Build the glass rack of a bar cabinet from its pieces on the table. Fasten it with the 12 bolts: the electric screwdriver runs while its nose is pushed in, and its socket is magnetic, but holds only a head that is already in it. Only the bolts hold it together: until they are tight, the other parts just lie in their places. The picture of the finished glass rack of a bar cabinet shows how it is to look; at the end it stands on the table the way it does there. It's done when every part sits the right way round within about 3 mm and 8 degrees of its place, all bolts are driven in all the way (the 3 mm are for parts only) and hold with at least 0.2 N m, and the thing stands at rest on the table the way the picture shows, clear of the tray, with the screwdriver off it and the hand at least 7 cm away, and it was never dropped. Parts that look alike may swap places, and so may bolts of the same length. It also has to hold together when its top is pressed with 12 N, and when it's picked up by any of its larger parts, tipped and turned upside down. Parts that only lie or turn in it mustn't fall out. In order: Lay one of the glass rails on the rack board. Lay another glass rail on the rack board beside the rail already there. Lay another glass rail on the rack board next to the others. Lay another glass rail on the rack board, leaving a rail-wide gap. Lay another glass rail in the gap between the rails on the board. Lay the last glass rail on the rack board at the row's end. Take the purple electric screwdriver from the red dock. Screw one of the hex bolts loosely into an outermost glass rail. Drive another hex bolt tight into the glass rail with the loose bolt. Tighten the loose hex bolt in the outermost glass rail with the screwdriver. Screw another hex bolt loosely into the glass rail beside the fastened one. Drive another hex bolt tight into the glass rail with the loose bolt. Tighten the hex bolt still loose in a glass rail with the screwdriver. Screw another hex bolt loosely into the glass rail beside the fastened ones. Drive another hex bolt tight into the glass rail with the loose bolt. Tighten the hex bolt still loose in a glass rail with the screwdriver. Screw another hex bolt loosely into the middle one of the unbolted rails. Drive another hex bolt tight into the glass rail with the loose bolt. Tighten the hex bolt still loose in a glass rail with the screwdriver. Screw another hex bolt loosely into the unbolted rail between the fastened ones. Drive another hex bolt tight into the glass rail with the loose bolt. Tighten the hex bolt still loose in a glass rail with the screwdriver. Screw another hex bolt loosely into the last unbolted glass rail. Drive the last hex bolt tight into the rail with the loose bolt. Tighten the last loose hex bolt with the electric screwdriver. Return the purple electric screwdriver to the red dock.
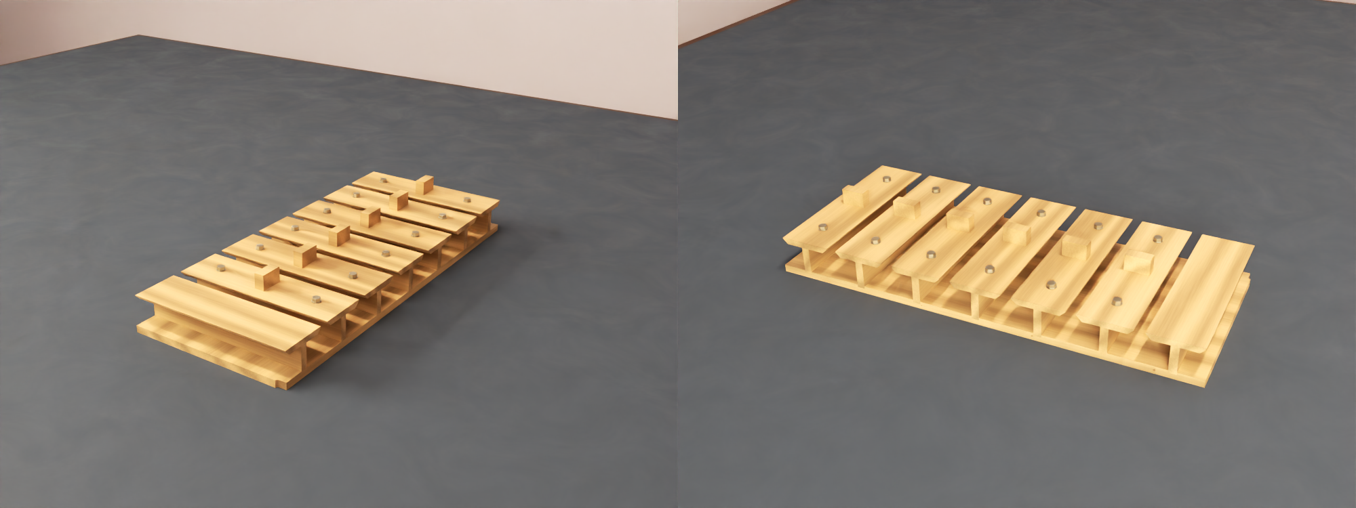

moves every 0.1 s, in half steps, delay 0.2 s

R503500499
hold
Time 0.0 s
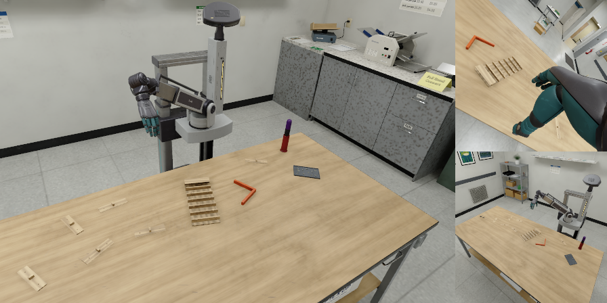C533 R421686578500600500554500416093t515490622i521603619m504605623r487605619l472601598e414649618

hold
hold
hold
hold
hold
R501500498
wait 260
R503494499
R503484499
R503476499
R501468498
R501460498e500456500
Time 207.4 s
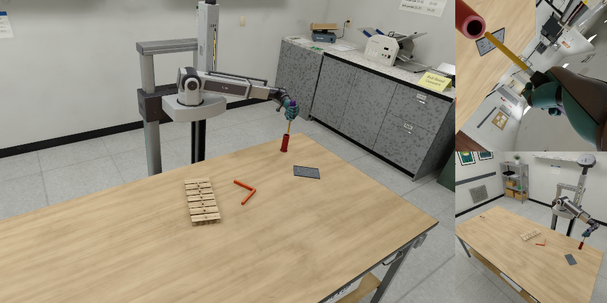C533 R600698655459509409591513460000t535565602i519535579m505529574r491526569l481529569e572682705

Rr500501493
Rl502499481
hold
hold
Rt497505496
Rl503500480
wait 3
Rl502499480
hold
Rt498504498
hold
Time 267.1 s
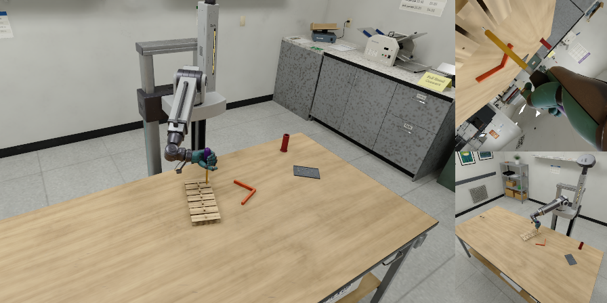C533 R502721554583510444553518583000t536564602i519531574m505529574r492526568l481528568e448698582

hold
Rl503500484
Ri501499494
hold
Rl502500484
Rr499500495
hold
hold
hold
Ri501500494
hold
Rl502500484
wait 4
R501502498
hold
R501502498
R501504498
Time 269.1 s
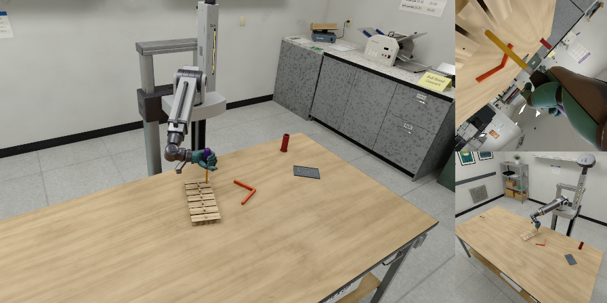C533 R502721554583510444553518583000t536564602i519532573m505529574r491526568l480528568e448698582

hold
R501502498r500501495
R501502498
R501502498
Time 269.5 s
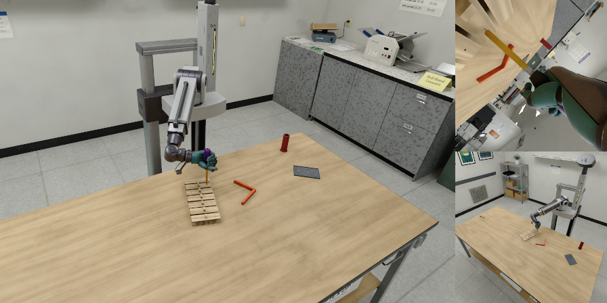C533 R502722554583510444553518583000t536564602i519532573m505529574r491526568l480528568e448699582

hold
hold
R501500498502500501500
hold
hold
hold
hold
hold
hold
hold
hold
hold
Ri501499494
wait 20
Rl501500484
hold
hold
Ri500499494l502500484
hold
hold
hold
hold
R500504500
R500506500
R501508498l503500484
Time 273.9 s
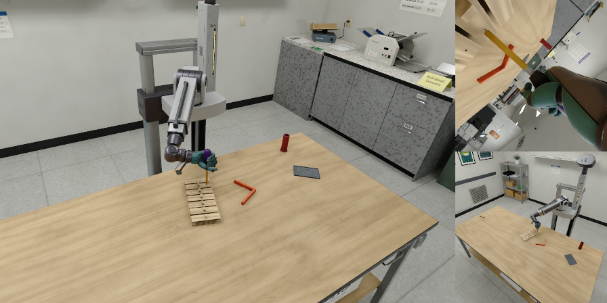C533 R502722554583510445553518583000t536564602i519531573m505529574r492526568l480527568e448699582

R501508498
R501508498i501499495
hold
R501506498
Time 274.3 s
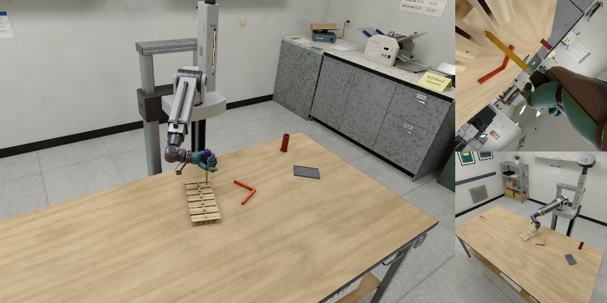C533 R502723554583511445553518583000t536564602i519531574m505529574r491526568l480527568e448700582

Rl502500484
R501506498
hold
hold
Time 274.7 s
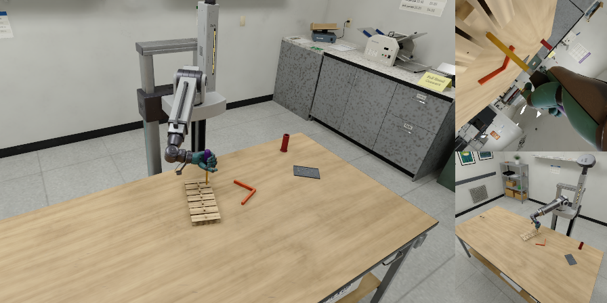C533 R502723554583511445553518583000t536564602i519531574m505529574r491526568l480527568e448700582

Ri501499494r501502494
hold
hold
R498506499
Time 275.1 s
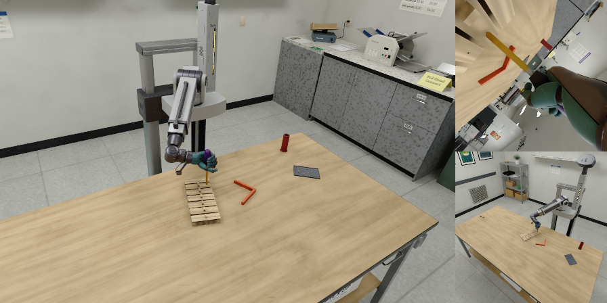C533 R502723554583511445553518583000t536564602i519531574m505529574r492526568l480527568e448700582

Rl503500484
Rr500501494
hold
hold
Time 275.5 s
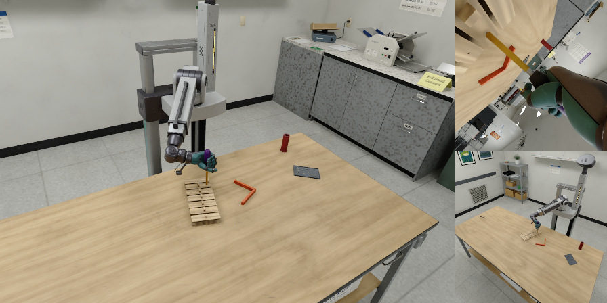C533 R502724554583511445553518583000t536564602i519531574m505529574r492526568l480527568e448700582

hold
R501506498
hold
hold
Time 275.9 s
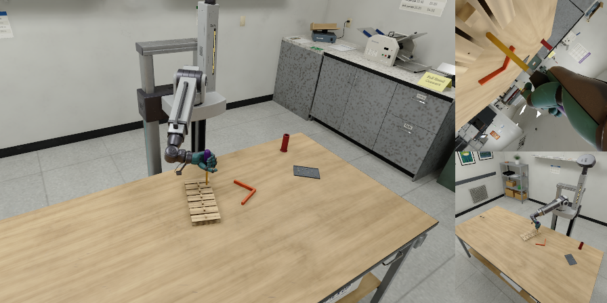C533 R502724554583511445553518583000t536564602i519531574m505529574r492526568l480527568e448700582

R501504498r499501494
R501502498
R501500498
R501498498
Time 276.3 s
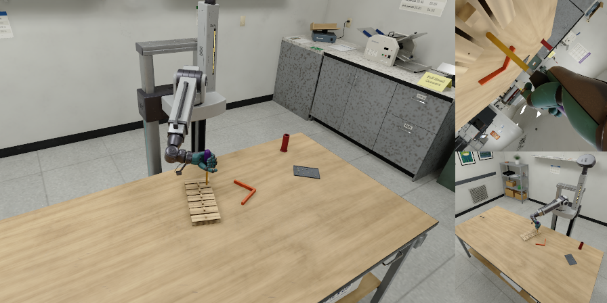C533 R502724554583511445553518583000t536564602i519531574m505529574r491526568l480527568e448700582

hold
hold
hold
Rr500500494
